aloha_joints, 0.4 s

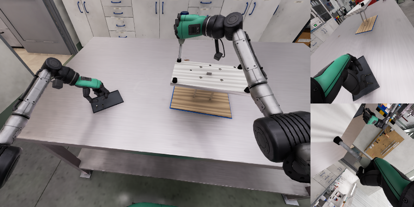R joints 68 7 -21 60 78 -52 -144, 770 -16 285, 94 33 -9, -34 93 -16, 0, tips 35 64 103, 20 39 66, 6 37 67, -9 34 61, -22 32 59. L joints 42 40 -12 71 79 -88 -55, 545 320 32, -14 -12 -98, -53 85 -3, 4, tips 18 -33 107, 18 -61 108, 6 -43 74, -10 -41 66, -21 -39 60. Torso joints 206. Base. Head 7 39. Camera 157 10 491, 65 9 -75, 11 -99 -2
[0.738, 0.690, -0.210, 1.236, 1.371, -1.542, -0.962, 0.04, 0.018, -0.033, 0.107, 0.018, -0.061, 0.108, 0.006, -0.043, 0.074, -0.010, -0.041, 0.066, -0.021, -0.039, 0.060, 1.181, 0.118, -0.360, 1.041, 1.358, -0.910, -2.511, 0.00, 0.035, 0.064, 0.103, 0.020, 0.039, 0.066, 0.006, 0.037, 0.067, -0.009, 0.034, 0.061, -0.022, 0.032, 0.059, 0.206, 0.000, 0.000, 0.000, 0.114, 0.681]

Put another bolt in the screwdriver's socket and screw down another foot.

[0.744, 0.688, -0.213, 1.229, 1.370, -1.543, -0.964, 0.04, 0.018, -0.033, 0.106, 0.018, -0.061, 0.108, 0.006, -0.043, 0.074, -0.010, -0.041, 0.066, -0.021, -0.039, 0.059, 1.168, 0.113, -0.354, 1.035, 1.366, -0.898, -2.546, 0.00, 0.034, 0.065, 0.103, 0.021, 0.046, 0.056, 0.005, 0.045, 0.061, -0.011, 0.043, 0.058, -0.022, 0.042, 0.047, 0.205, 0.000, 0.000, 0.000, 0.113, 0.681]
